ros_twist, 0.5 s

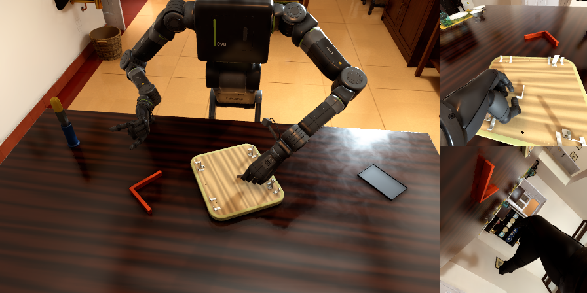R 465 -347 167, 77 -64 -5, 64 77 -8, 71, tips 15 -12 123, 16 105 123, 6 43 74, -10 40 66, -21 39 60. L 487 100 53, -31 -34 -89, -81 59 6, 6, tips 18 -32 106, 18 -62 108, 6 -44 74, -10 -40 66, -22 -39 60. Base. Camera 1298 92 943, -73 -9 -68, -11 99 -1

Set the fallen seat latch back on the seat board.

right_twist: {linear: {x: -0.001, y: 0.000, z: 0.000}, angular: {x: 0.00, y: 0.00, z: 0.00}}
right_gripper: {position: 0.072}
right_thumb: {thumb_x: 0.000, thumb_y: 0.000, thumb_z: 0.000}
right_index: {index_x: 0.000, index_y: 0.000, index_z: 0.000}
right_middle: {middle_x: 0.000, middle_y: 0.000, middle_z: 0.000}
right_ring: {ring_x: 0.000, ring_y: 0.000, ring_z: 0.000}
right_little: {little_x: 0.000, little_y: 0.000, little_z: 0.000}
left_twist: {linear: {x: -0.012, y: 0.004, z: 0.002}, angular: {x: 0.27, y: -0.13, z: 0.63}}
left_gripper: {position: 0.005}
left_thumb: {thumb_x: 0.000, thumb_y: 0.000, thumb_z: 0.000}
left_index: {index_x: 0.000, index_y: 0.000, index_z: 0.000}
left_middle: {middle_x: 0.000, middle_y: 0.000, middle_z: 0.000}
left_ring: {ring_x: 0.000, ring_y: 0.000, ring_z: 0.000}
left_little: {little_x: 0.000, little_y: 0.000, little_z: 0.000}
cmd_vel: {linear: {x: 0.000, y: 0.000}, angular: {z: 0.000}}
